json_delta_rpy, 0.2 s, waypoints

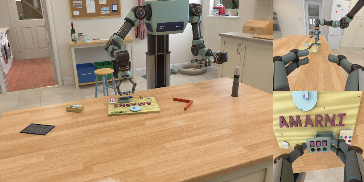R 429 -462 81, 0 6 -100, -21 -98 -6, 61, tips 0 -40 146, 12 39 147, -12 39 147. L 404 49 207, 0 -100 -9, -100 0 0, 44, tips 0 31 130, 12 -30 131, -12 -30 131. Base. Camera 1844 -870 617, -89 30 -34, 33 94 -4

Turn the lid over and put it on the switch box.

{"right": {"position": {"x": -0.3, "y": -19.1, "z": -4.9}, "rotation": {"roll": -3.9, "pitch": 0.4, "yaw": -0.5}, "grip": 0.37, "thumb": {"thumb_x": 0.0, "thumb_y": 4.0, "thumb_z": 0.0}, "index": {"index_x": 0.0, "index_y": -2.5, "index_z": -0.1}, "middle": {"middle_x": 0.0, "middle_y": -2.3, "middle_z": -0.1}}, "left": {"position": {"x": -0.1, "y": 0.1, "z": 0.1}, "thumb": {"thumb_x": 0.0, "thumb_y": -0.3, "thumb_z": 0.0}, "index": {"index_x": 0.0, "index_y": -0.1, "index_z": -0.1}, "middle": {"middle_x": 0.0, "middle_y": -0.1, "middle_z": -0.1}}, "base": {"forward": 0.0, "left": 0.5, "turn_left": 0.0}}
